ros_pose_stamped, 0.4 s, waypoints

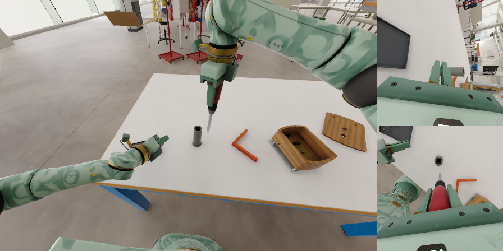R 515 -40 1059, 0 0 -100, 87 -50 0, 35. L 489 142 852, 82 -38 -43, 12 -62 77, 5. Base. Head 6 48. Camera 176 8 1298, 67 6 -74, 10 -100 0
right_pose: {position: {x: 0.5150, y: -0.0397, z: 1.0585}, orientation: {x: 0.865, y: 0.502, z: 0.000, w: 0.001}}
right_gripper: {position: 0.0350}
left_pose: {position: {x: 0.4890, y: 0.1423, z: 0.8523}, orientation: {x: 0.809, y: 0.248, z: 0.396, w: 0.356}}
left_gripper: {position: 0.0055}
base: {forward: 0.0000, left: 0.0000, turn_left: 0.000}
head: {pan: 0.096, tilt: 0.833}

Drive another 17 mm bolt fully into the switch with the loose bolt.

right_pose: {position: {x: 0.5203, y: -0.1116, z: 1.0545}, orientation: {x: 0.866, y: 0.501, z: -0.003, w: 0.001}}
right_gripper: {position: 0.0242}
left_pose: {position: {x: 0.4937, y: 0.1624, z: 0.8408}, orientation: {x: 0.754, y: 0.483, z: 0.242, w: 0.375}}
left_gripper: {position: 0.0077}
